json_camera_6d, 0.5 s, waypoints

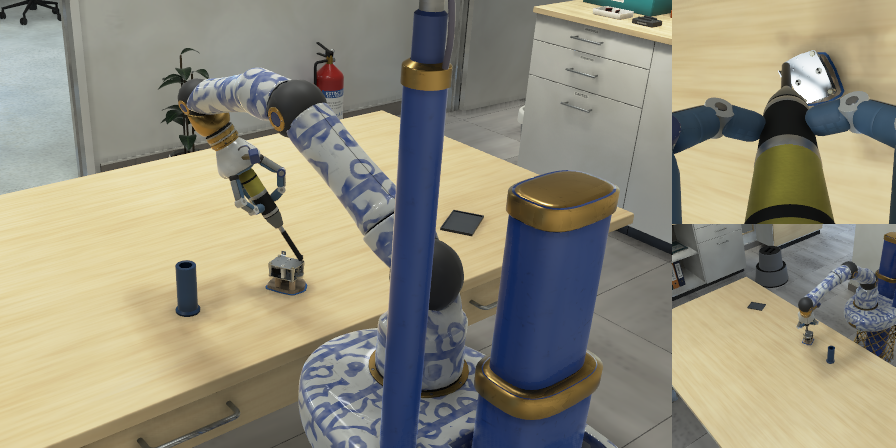R -137 -37 1709, 50 81 31, -86 49 11, 29, tips 0 -22 132, 23 10 132, -16 12 131. Base. Camera 884, 3 -90 -43
{"arm": {"position": [-0.137, -0.037, 1.709], "rotation": [0.060, 0.324, -0.944, -0.863, 0.493, 0.114], "gripper": 0.029, "thumb": [0.000, -0.022, 0.132], "index": [0.023, 0.010, 0.132], "middle": [-0.016, 0.012, 0.131]}, "base": [0.000, 0.000, 0.000]}

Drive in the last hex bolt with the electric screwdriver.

{"arm": {"position": [-0.111, -0.046, 1.700], "rotation": [0.080, 0.367, -0.927, -0.948, 0.314, 0.042], "gripper": 0.014, "thumb": [0.000, -0.007, 0.121], "index": [0.002, -0.002, 0.117], "middle": [0.002, 0.001, 0.117]}, "base": [0.000, 0.000, 0.000]}
